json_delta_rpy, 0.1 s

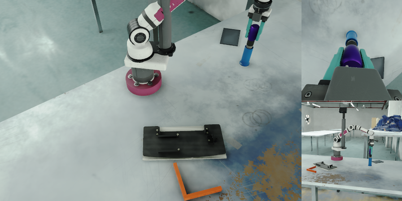R -215 470 161, 0 0 -100, -36 -93 0, 37. Camera 812 264 857, -63 -18 -76, -21 98 -6

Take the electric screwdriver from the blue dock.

{"arm": {"position": {"x": 0.0, "y": 0.0, "z": 6.0}, "grip": 0.00}}
